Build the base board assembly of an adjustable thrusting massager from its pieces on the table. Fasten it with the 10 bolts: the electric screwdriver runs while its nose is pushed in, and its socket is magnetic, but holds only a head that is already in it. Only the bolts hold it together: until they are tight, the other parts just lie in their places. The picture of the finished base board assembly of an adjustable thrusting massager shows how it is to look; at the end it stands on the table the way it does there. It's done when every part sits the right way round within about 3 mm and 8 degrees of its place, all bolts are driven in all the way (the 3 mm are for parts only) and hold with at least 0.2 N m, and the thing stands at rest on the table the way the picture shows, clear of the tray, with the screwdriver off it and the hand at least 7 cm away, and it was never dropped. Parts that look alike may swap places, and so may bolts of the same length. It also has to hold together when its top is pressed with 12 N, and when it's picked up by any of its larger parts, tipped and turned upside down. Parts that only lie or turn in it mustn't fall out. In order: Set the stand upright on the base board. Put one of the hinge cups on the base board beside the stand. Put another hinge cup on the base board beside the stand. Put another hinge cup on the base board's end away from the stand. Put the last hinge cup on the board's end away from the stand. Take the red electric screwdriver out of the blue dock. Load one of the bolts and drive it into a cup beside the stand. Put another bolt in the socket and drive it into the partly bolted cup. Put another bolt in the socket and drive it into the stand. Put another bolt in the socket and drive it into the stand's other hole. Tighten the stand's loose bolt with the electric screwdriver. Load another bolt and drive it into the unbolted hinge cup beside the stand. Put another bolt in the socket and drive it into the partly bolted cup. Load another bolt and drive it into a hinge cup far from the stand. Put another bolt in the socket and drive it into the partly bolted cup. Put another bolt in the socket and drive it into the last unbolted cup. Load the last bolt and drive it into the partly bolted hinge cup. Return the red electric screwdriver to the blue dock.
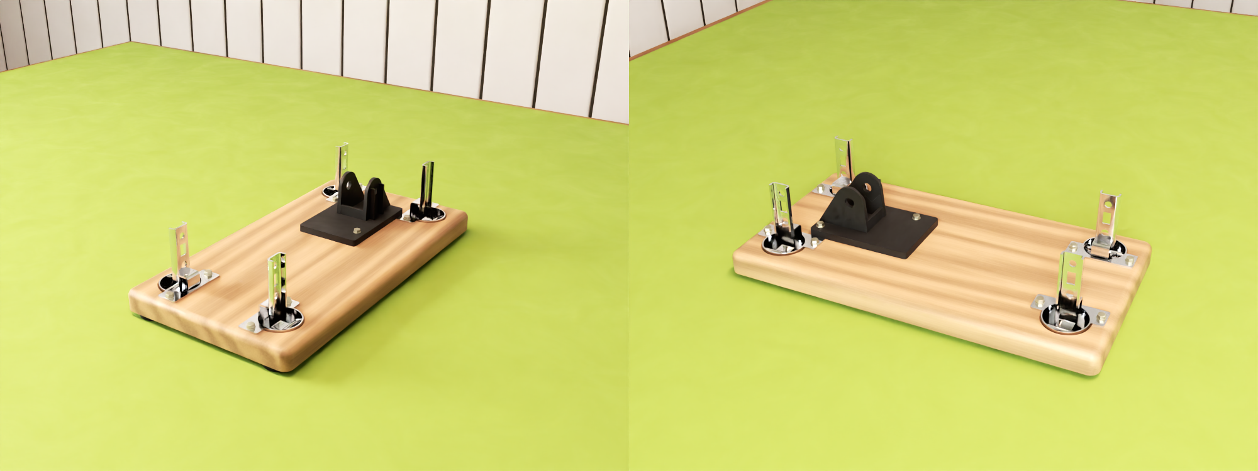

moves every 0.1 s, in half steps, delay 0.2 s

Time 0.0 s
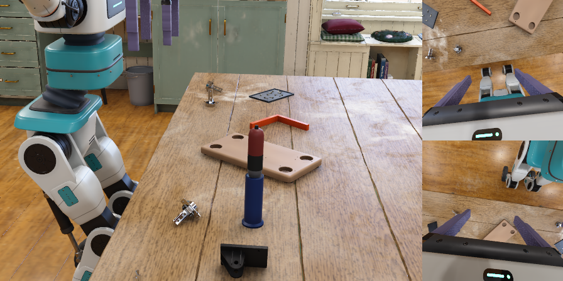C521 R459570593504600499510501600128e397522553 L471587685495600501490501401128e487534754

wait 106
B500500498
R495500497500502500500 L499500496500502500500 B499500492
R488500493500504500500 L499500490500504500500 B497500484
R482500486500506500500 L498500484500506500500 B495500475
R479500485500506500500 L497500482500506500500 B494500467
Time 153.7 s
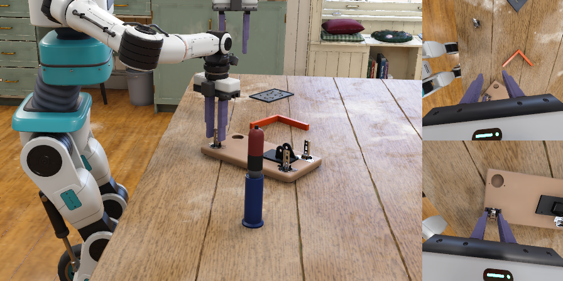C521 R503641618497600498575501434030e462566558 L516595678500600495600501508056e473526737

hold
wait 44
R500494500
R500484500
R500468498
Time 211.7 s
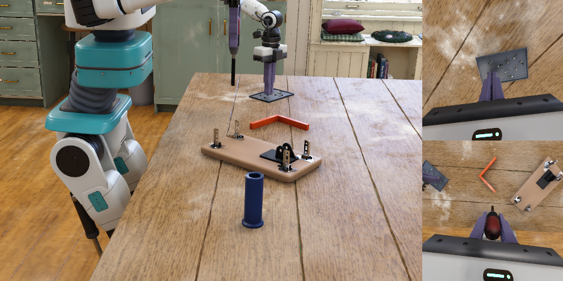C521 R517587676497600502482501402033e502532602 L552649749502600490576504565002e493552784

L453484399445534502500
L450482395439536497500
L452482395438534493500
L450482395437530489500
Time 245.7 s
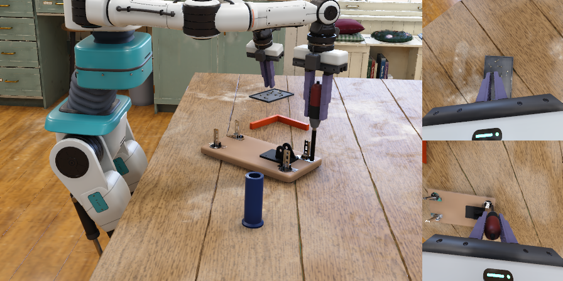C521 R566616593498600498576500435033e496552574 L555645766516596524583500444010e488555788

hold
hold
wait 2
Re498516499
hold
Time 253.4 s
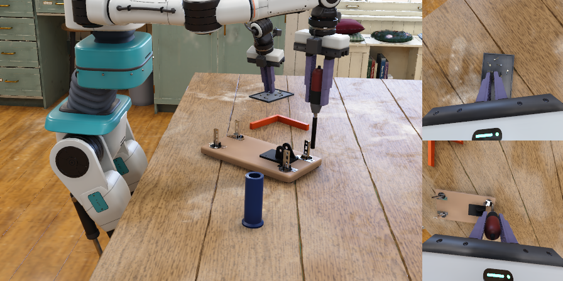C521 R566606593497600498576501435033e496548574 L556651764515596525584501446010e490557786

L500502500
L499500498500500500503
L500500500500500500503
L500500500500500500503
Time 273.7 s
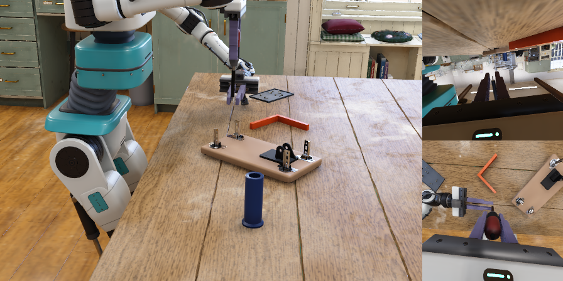C521 R517596676497600502482501402033e503539601 L516633674481503402598500481016e481588781

hold
hold
hold
hold
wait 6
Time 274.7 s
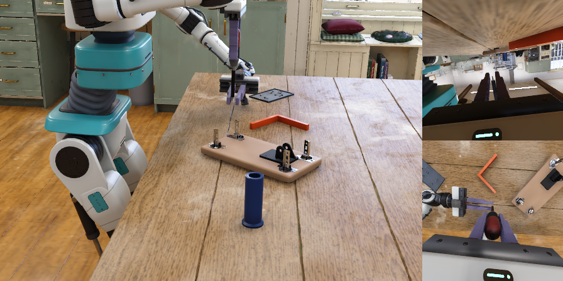C521 R517596676497600502482501402033e503539601 L516633674481503402598500481016e481588781

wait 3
R501496498 L501498504
R503490495500498500500 L504498514502500499500
R510484483500494500500 L508500529508500498500
R519484462500486500500 L516504552521500493500
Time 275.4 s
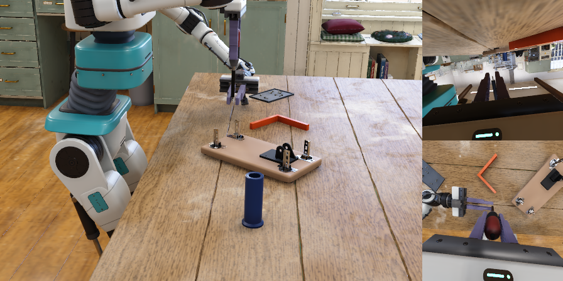C521 R517596676497600502482501402033e503538601 L516633675481503402598500481016e481588781

R530488441500476500500 L526510574538500488500
R542492423500468500500 L534514590556498483500
R548496413500464500500 L539518601567498478494
R551498410500464500500 L538518608573500477500
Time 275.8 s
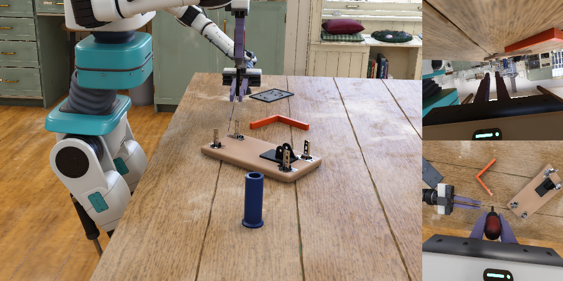C521 R521593667497600501494501400033e502538595 L520634686482520404598498481016e480580787

R553500410498464501500 L539516610575502478500
R551500410498464499500 L539514612575502480500e508442506
R550500413499464498500 L542512615575502480500
R550500413500462500500 L543510619576504482500
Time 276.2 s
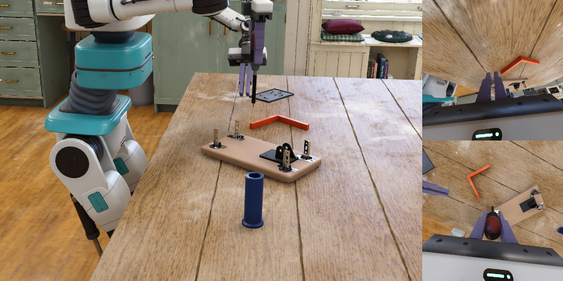C521 R532593647496600500521501402033e498540582 L528638710490569429597492479010e477563794

R550498413500462500500 L542508621576506484500
R550498415499464498500 L542504621578504484500
R550496415499464498500 L542500615577504486500
R548500413498464499500 L539502603569504488500e547488465
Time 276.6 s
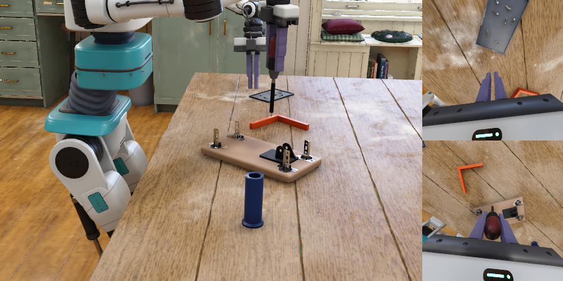C521 R544593627496600500548502412033e495542573 L538640737501598478596492472010e481555793

R543508420498466499500 L532510583556504492500
R533516438499472498500 L518522551536502495500
R522526457499482498500 L507532525520502499500
R511538479 L503528510
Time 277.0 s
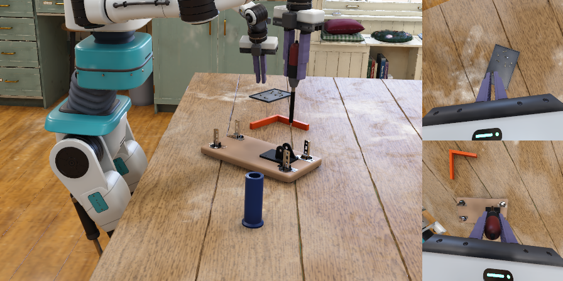C521 R554594607497600498570501428033e493542569 L547640760511596528594499467010e489553787

R504546493500496500500 L499518502
R500546500500498500500 L498508499
R498540501
R500526500
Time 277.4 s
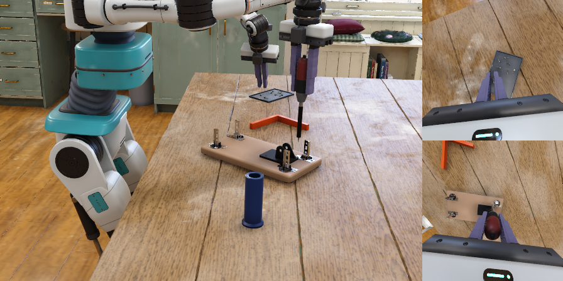C521 R557602601498600498576501435033e492546568 L548645763512593536594501466010e492555785

R500514500
R500504500
hold
hold
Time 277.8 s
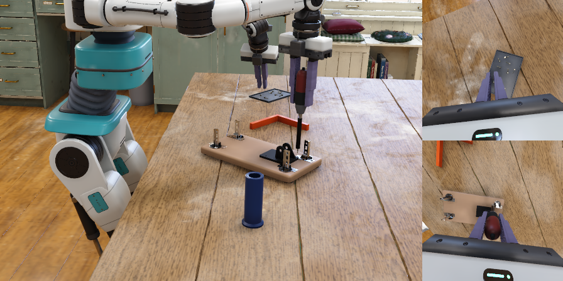C521 R557609601498600498576500435033e492549567 L548645763512593536594501466010e492555784

hold
hold
hold
hold
hold
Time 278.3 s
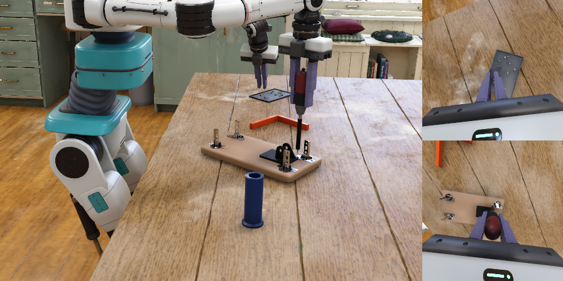C521 R557609601498600498576500435033e492550567 L548645763512593536594501466010e492555784

hold
hold
hold
hold
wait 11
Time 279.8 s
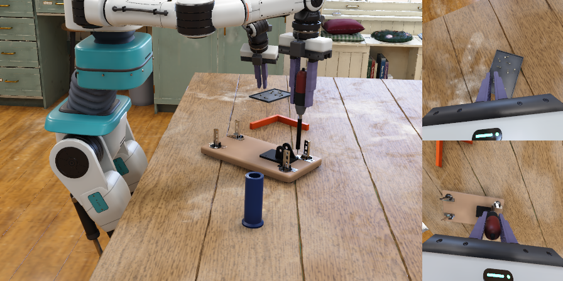C521 R557609601498600498576500435033e492550567 L548645763512593536594501466010e492555784

hold
hold
hold
hold
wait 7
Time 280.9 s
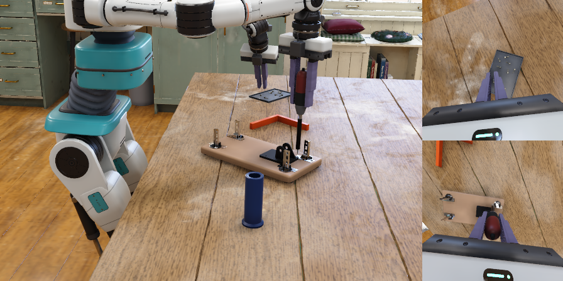C521 R557609601498600498576500435033e492550567 L548645763512593536594501466010e492555784

hold
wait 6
R501500502
R501506502
R501510502
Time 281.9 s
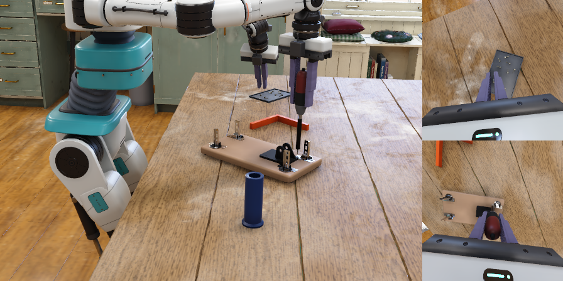C521 R557610601498600498576500435033e492550567 L548645763512593536594501466010e492555784

R502508499
R504504499
R501502502
R497502505
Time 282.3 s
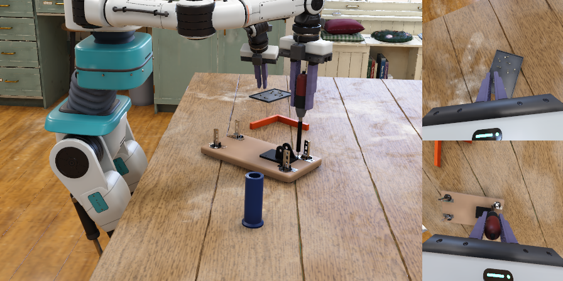C521 R558612601498600498576500435033e492550568 L548645763512593536594501466010e492555784

R497500503
R496500499
hold
R497500497
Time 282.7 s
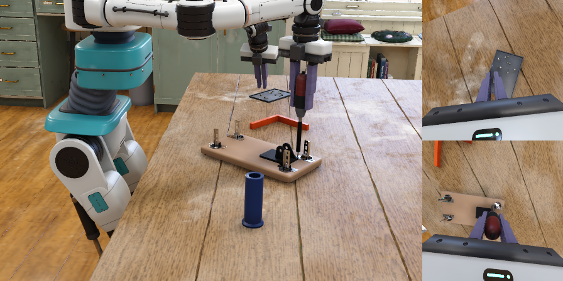C521 R558612601498600498576500435033e492551568 L548645763512593536594501466010e492555784

R499500496
R501500498
R504498499
hold
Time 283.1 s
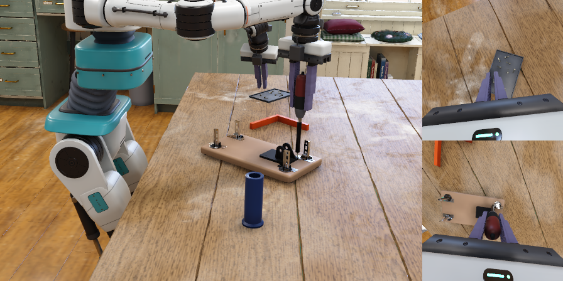C521 R557612601498600499576501435033e492551567 L548645763512593536594501466010e492555784

R502498501
hold
R499500502
hold
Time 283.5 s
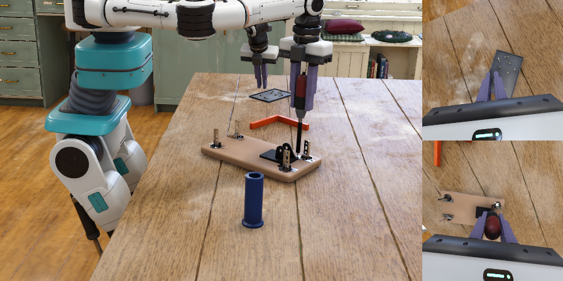C521 R558612601498600498576501435033e492551568 L548645763512593536594501466010e492555784

R498500501
hold
R499500498
hold
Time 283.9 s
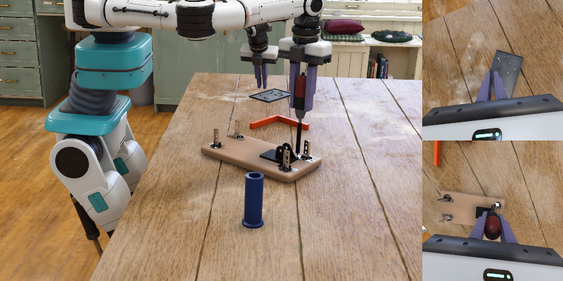C521 R557613601498600498576500435033e492551567 L548645763512593536594501466010e492555784

R499500498
R502500499
hold
hold
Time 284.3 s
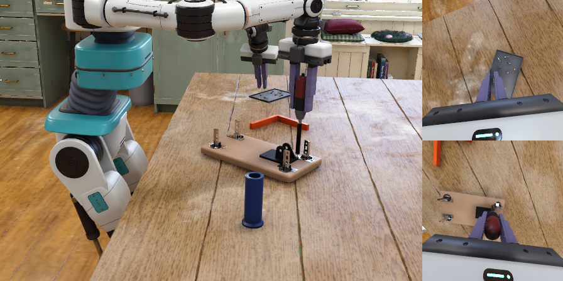C521 R557613601498600499576501435033e492551567 L548645763512593536594501466010e492555784

R500500500
hold
R500500500
R500500500
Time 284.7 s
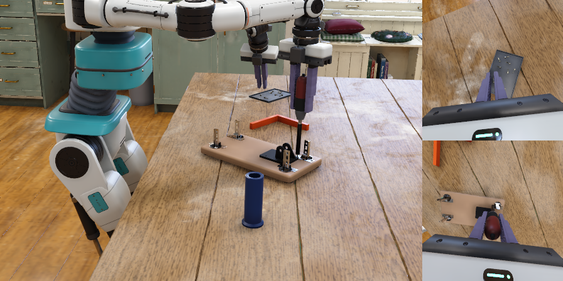C521 R558613601498600498576501435033e492551568 L548645763512593536594501466010e492555784

hold
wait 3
Re500514500
Le500500500
Re500504500
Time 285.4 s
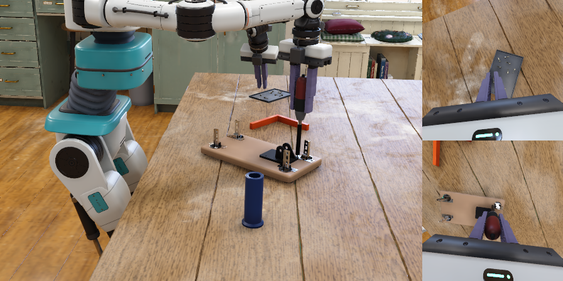C521 R558614601498600498576501435033e492551568 L548645763512593536594501466010e492555784

R500500500
R500506500
R500508500
R500510500
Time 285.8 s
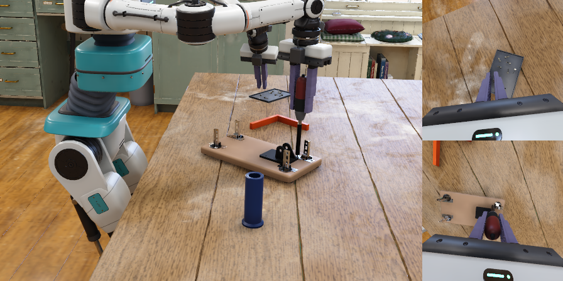C521 R558614601498600498576501435033e492553568 L548645763512593536594501466010e492556785

R500510500
R500510500
R500512500
hold
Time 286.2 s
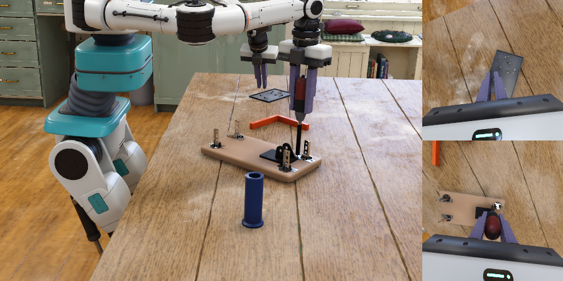C521 R558614601498600498576500435033e492554568 L548645763512593536594501466010e492556785

hold
R500512500
hold
hold
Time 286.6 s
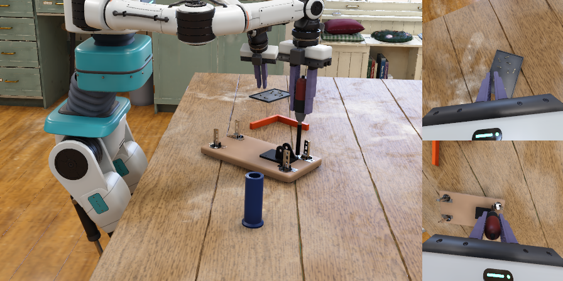C521 R558614601498600498576501435033e493554568 L548645763512593536594501466010e492556785

R500512500
hold
hold
R500512500
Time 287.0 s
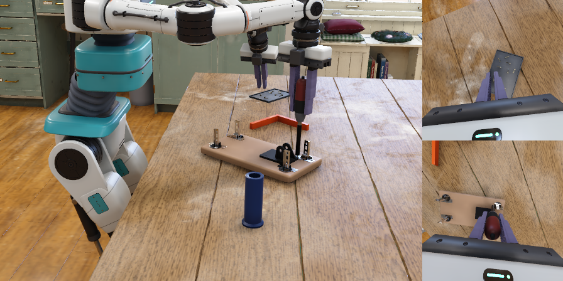C521 R557615601498600498576500435033e492554568 L548645763512593536594501466010e492556785

hold
hold
R500512500
hold
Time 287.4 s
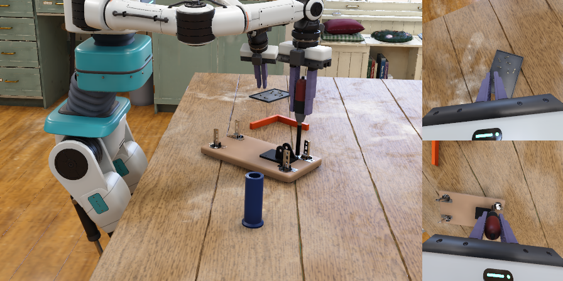C521 R557615601498600498576500435033e492554568 L548645763512593536594501466010e492556785

R500512500
hold
R500512500
hold
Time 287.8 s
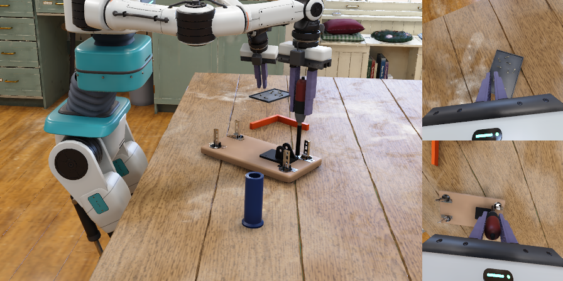C521 R558615601498600498576500435033e492554568 L548645763512593536594501466010e492556785

R499514498
hold
hold
hold
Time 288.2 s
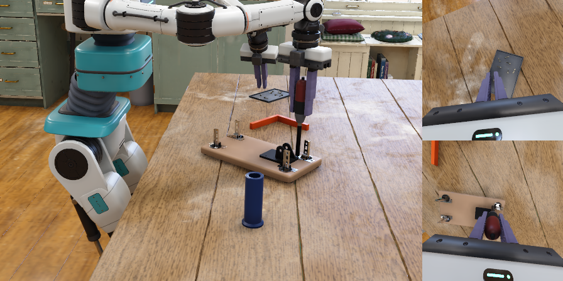C521 R558616601498600498576500435033e492554568 L548645763512593536594501466010e492556785

hold
R500512500
hold
hold
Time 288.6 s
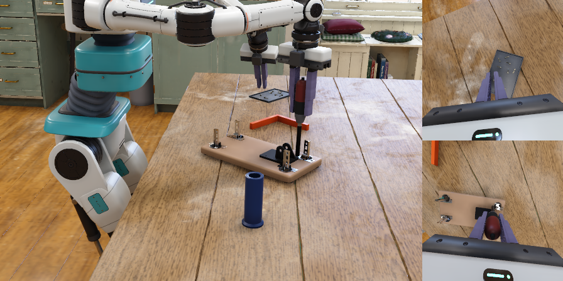C521 R557616601498600498576500435033e492554568 L548645763512593536594501466010e492556785

R500512500
hold
hold
R500514500
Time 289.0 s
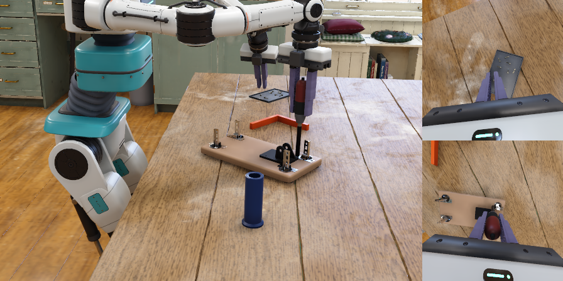C521 R558616601498600498576500435033e492554568 L548645763512593536594501466010e492556785

hold
hold
hold
hold
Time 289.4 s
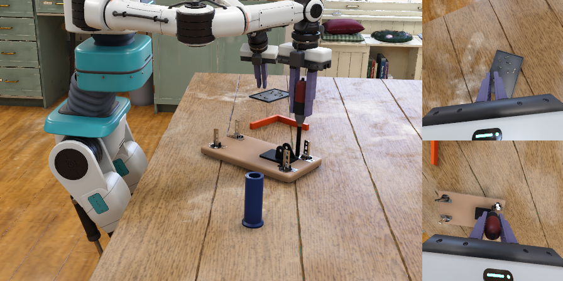C521 R558616601498600498576500435033e492555568 L548645763512593536594501466010e492556785

hold
hold
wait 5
Re498522499
hold
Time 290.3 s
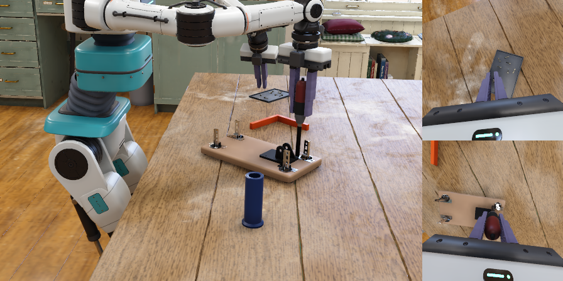C521 R558616601498600498576500435033e492555568 L548645763512593536594501466010e492556785

hold
hold
hold
hold
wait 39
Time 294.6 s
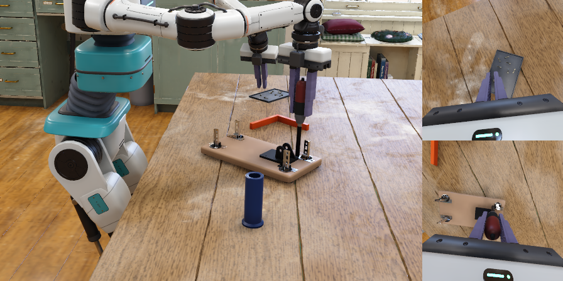C521 R558616601498600498576500435033e492557568 L548645763512593536594501466010e492556785

hold
hold
hold
hold
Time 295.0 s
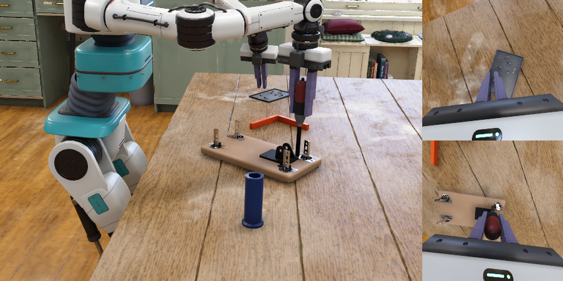C521 R558616601498600498576500435033e492557568 L548645763512593536594501466010e492556785

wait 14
R500510500
R500478500 L500506500
R500438500 L500512500
R500440500 L499516498
R499470502 L499520498
L500522500
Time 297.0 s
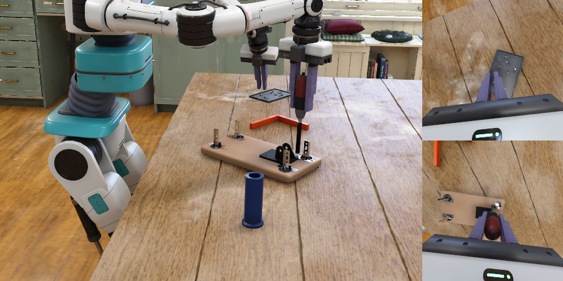C521 R558610601498600498576500435033e493554568 L548646763512593536594501466010e492557785

R500500500 L500518500
L500512500
L500508500
hold
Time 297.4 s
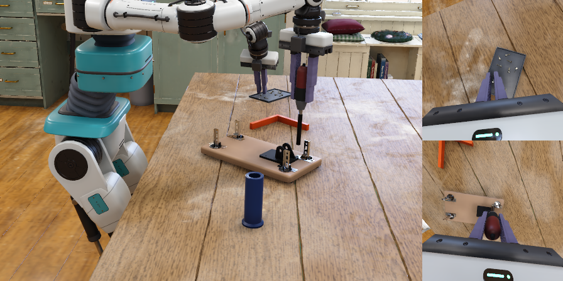C521 R558607601498600498576500435033e493552568 L548651763512593536594501466010e493558784

hold
L500500500500500500503
L500500500500500500503
L500500500500500500503
L500500500500500500503
L500500500500500500503
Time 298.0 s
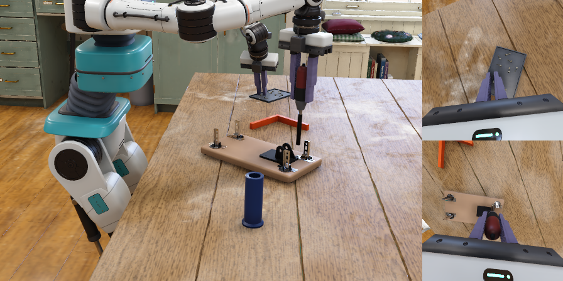C521 R557607601498600498576500435033e493552568 L548652763512593536594501466010e493559783

L500500500500500500495
hold
hold
hold
